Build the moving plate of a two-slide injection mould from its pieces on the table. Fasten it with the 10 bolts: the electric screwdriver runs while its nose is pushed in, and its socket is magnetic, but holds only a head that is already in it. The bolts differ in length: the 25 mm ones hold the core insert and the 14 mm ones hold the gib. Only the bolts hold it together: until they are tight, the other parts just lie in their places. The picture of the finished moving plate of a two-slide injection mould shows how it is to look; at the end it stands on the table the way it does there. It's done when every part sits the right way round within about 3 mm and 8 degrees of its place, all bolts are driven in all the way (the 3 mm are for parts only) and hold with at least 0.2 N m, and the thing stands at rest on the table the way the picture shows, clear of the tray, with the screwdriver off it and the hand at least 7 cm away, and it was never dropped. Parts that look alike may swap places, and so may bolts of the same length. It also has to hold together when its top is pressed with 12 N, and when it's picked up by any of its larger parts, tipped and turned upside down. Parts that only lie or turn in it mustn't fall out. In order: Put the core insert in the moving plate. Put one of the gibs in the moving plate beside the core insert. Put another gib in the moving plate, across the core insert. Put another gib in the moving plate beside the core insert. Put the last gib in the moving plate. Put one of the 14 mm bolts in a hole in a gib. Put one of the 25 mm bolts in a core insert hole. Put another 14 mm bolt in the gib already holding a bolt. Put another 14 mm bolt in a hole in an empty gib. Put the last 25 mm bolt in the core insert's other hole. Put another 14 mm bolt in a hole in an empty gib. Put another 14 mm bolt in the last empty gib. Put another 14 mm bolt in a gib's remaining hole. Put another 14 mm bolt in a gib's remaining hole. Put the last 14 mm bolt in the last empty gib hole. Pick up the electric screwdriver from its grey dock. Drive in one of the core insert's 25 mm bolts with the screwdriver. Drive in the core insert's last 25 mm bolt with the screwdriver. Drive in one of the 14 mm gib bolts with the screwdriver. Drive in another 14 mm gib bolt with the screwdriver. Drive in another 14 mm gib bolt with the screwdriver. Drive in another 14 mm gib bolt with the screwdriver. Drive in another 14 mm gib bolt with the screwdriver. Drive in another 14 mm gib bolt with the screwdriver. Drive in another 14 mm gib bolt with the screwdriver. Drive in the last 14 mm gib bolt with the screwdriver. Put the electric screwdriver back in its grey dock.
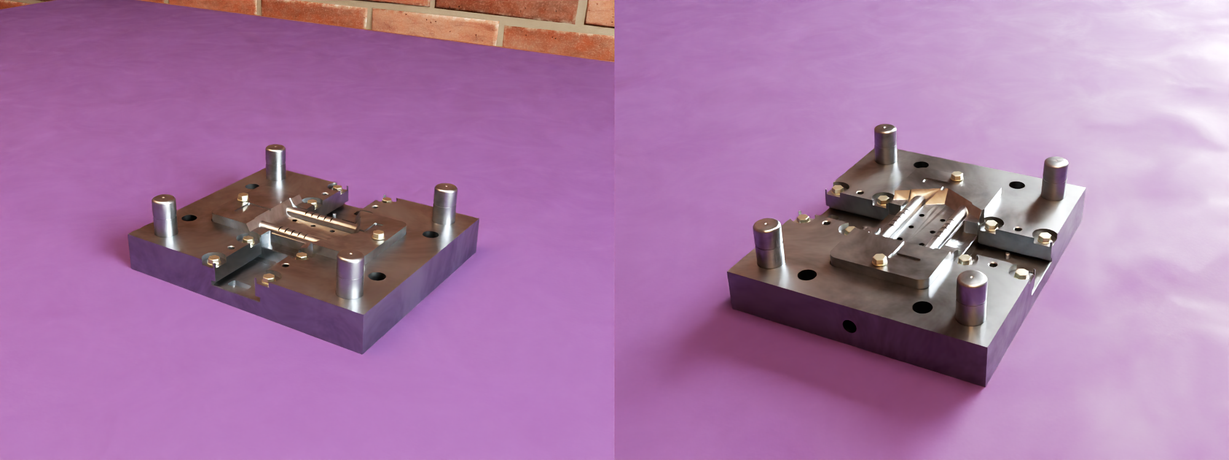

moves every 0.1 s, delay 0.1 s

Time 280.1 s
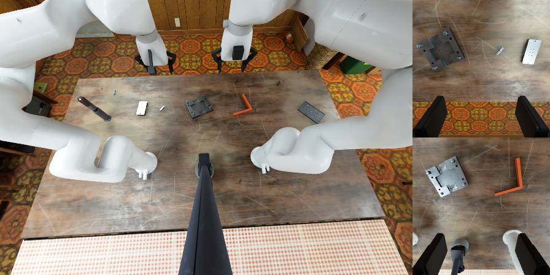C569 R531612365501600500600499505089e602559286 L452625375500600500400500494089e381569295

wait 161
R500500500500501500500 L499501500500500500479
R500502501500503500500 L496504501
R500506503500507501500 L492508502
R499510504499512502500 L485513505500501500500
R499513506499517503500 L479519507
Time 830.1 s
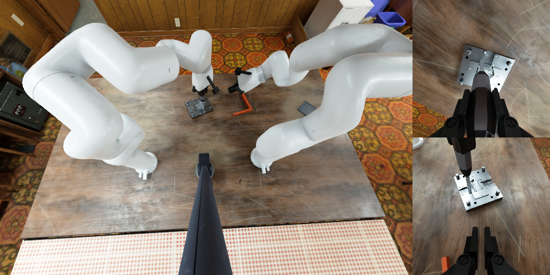C569 R541662381423564497496500600008e585557300 L500653370500600502428501431029e448562281

hold
hold
hold
hold
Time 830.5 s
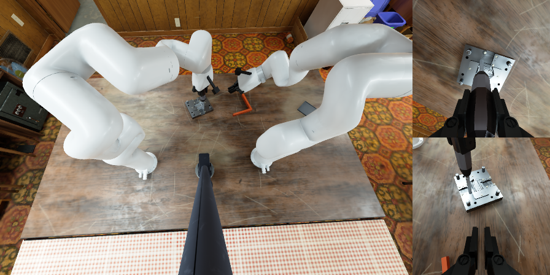C569 R541662381423564497496500600008e585557300 L500653370500600502428501431029e448562281

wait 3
L498504499
L499503499
L499501499
L499499500
L499497500
L499495501501500500500
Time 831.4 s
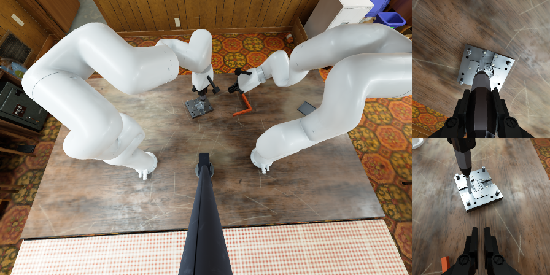C569 R541662381423564497496500600008e585557300 L500652370500600502428501431029e447562281

L500492501
L500489501
L502491497
L504493492
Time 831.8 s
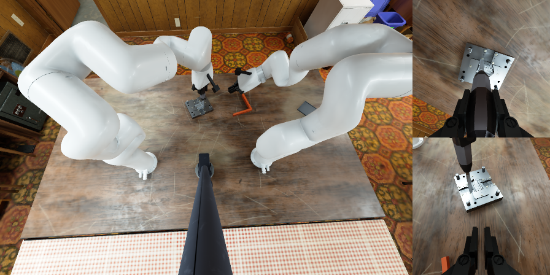C569 R541662381423564497496500600008e585557300 L499649371500600503428502431029e446561280

L506495488
L507498486
L507501487
L504502491
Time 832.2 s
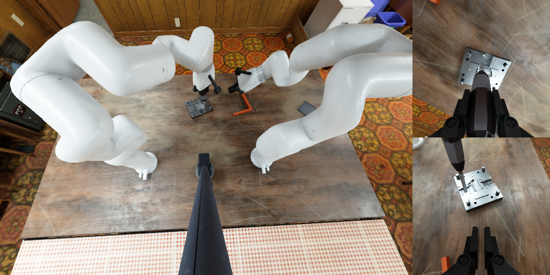C569 R541662381423564497496500600008e585557300 L502648365500600503428502431029e444561277

L501502496
L501501499
hold
L501500500
